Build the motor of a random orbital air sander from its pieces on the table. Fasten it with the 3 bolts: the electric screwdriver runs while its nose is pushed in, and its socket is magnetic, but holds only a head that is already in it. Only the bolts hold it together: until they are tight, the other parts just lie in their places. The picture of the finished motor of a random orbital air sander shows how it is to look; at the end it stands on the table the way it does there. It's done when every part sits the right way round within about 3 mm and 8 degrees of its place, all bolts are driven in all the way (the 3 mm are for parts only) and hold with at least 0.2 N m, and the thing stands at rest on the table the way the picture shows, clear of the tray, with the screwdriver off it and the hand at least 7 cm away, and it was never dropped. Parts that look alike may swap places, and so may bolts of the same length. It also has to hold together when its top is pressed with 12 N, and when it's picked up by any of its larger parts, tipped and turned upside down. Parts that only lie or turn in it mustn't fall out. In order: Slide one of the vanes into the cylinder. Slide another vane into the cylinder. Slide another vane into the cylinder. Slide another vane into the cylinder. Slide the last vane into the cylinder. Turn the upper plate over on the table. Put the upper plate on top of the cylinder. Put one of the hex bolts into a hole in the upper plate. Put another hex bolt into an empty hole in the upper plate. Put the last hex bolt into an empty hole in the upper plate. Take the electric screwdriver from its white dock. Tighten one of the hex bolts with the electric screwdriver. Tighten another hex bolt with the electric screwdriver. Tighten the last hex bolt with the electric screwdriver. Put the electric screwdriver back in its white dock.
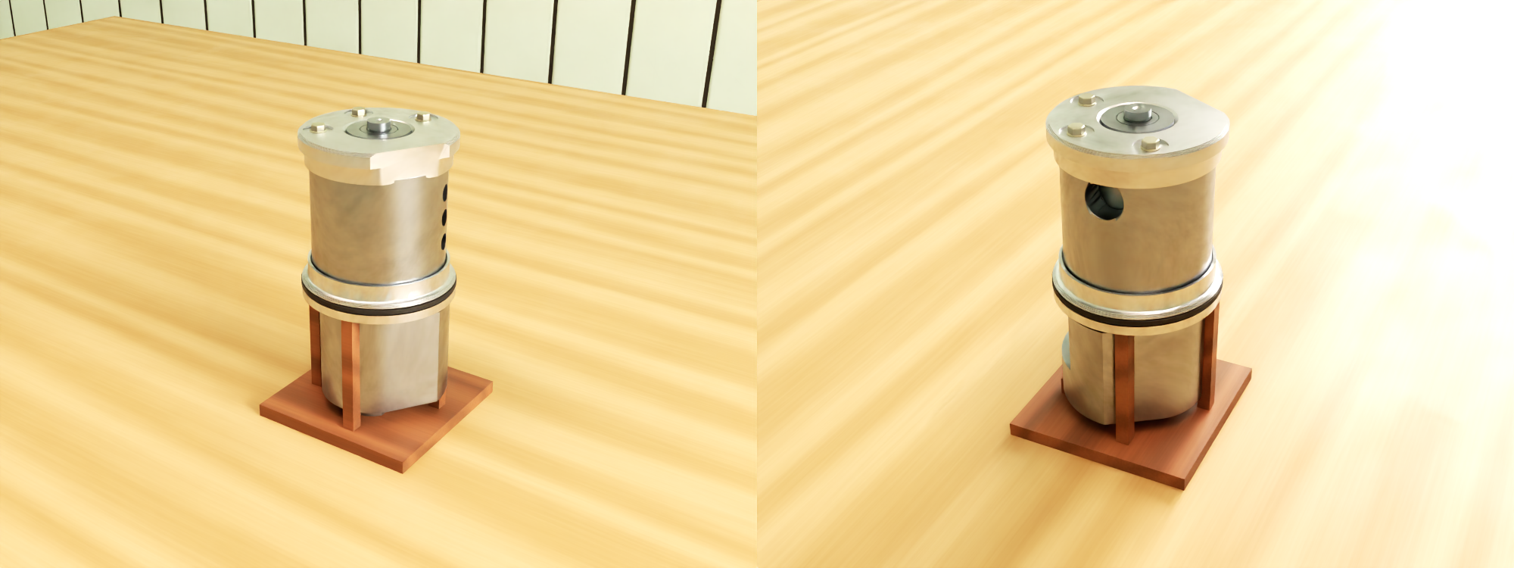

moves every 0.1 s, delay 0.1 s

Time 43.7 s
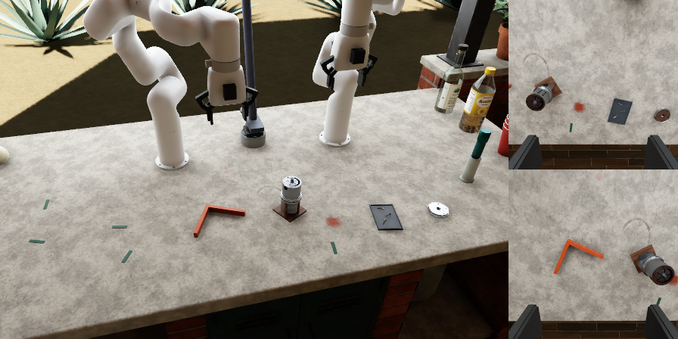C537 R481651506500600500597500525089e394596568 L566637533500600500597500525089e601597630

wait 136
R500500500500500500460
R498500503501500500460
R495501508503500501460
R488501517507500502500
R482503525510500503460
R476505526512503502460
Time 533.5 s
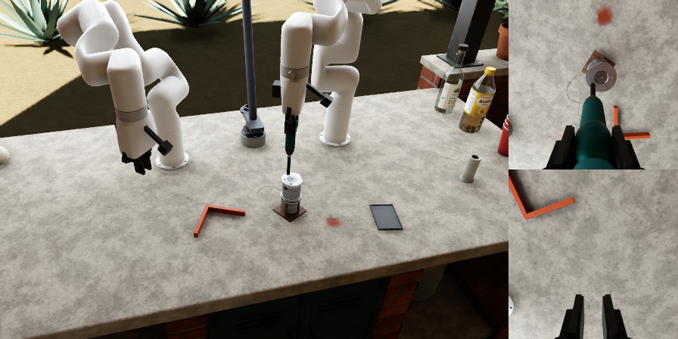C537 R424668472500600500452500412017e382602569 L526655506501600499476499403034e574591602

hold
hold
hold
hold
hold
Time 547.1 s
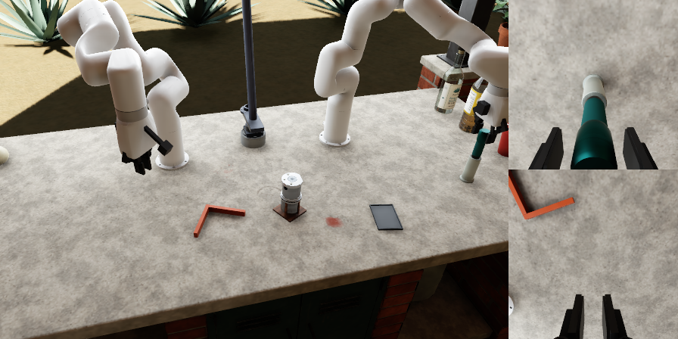C537 R424668472500600500452500412017e382602569 L691686546502600500527499404056e598595593

L500493499
L500487499
L500481499
L500477500
L499476500
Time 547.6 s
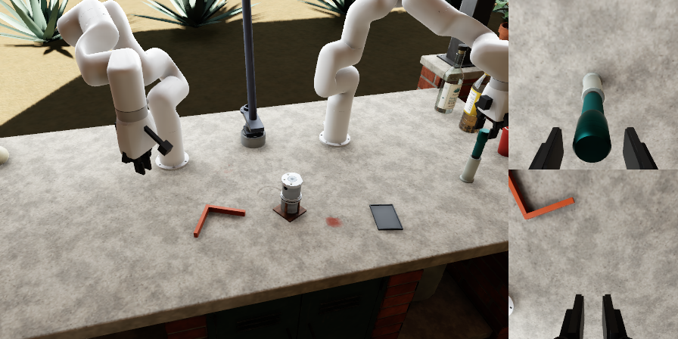C537 R424668472500600500452500412017e382602569 L690679546503600500527499404056e597594595

L499474500
L499476500
L499480500
L499486499
L500493499
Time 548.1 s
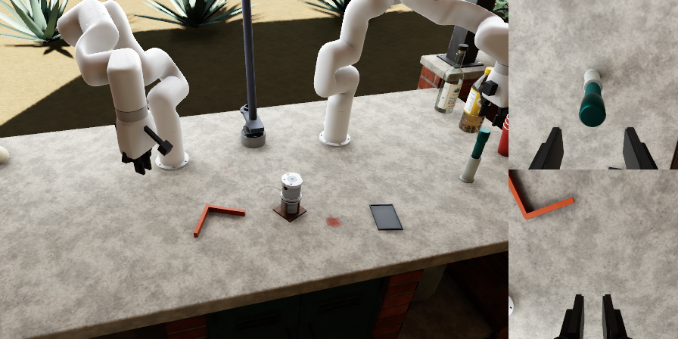C537 R424668472500600500452500412017e382602569 L690668546503600499527499404056e595593597

L500498500
hold
hold
hold
hold
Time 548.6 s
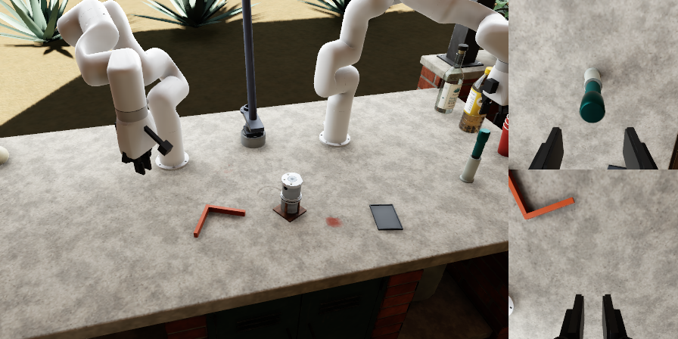C537 R424668472500600500452500412017e382602569 L690667546502600500527499404056e595593597

hold
hold
hold
hold
hold
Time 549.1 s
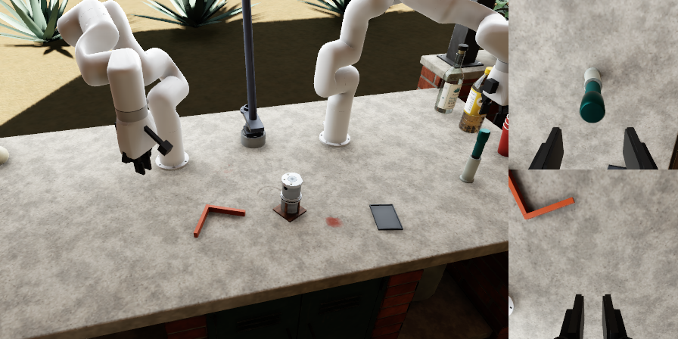C537 R424668472500600500452500412017e382602569 L690667546502600500527499404056e595593597

done
